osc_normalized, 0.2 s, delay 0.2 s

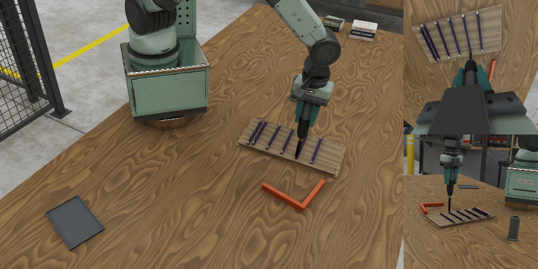R 338 341 170, -1 1 -100, 66 75 0, 30. Camera 1068 -148 809, -74 19 -65, 24 97 1

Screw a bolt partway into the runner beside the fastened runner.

[0.003, 0.004, 0.000, 0.000, 0.000, 0.000, 1.00]
